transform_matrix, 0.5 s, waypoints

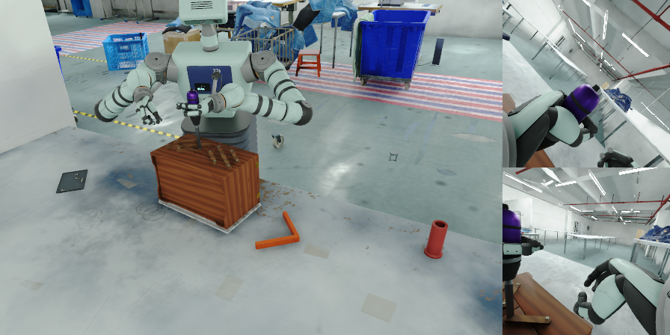R 609 -65 285, 34 60 -72, 94 -22 26, 5, tips 15 27 91, 15 52 91, 5 37 62. L 621 16 349, 27 -96 4, -96 -27 4, 0, tips 11 -38 96, 17 -26 97, 5 -37 68. Base. Camera 1683 390 750, -86 -13 -49, -13 99 -4
right matrix: 0.000 0.940 0.340 0.609 0.767 -0.218 0.604 -0.065 0.642 0.261 -0.721 0.285; gripper: 0.005; thumb: 0.015 0.027 0.091; index: 0.015 0.052 0.091; middle: 0.005 0.037 0.062
left matrix: 0.025 -0.963 0.269 0.621 0.047 -0.267 -0.963 0.016 0.999 0.036 0.038 0.349; gripper: 0.000; thumb: 0.011 -0.038 0.096; index: 0.017 -0.026 0.097; middle: 0.005 -0.037 0.068
base: 0.000 0.000 0.000

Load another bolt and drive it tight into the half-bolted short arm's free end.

right matrix: 0.000 0.941 0.340 0.610 0.767 -0.218 0.604 -0.065 0.642 0.260 -0.721 0.285; thumb: 0.014 0.027 0.091
left matrix: 0.025 -0.963 0.269 0.621 0.053 -0.267 -0.962 0.016 0.998 0.038 0.044 0.345; thumb: 0.025 -0.053 0.090; index: 0.021 -0.008 0.083; middle: 0.005 -0.036 0.062
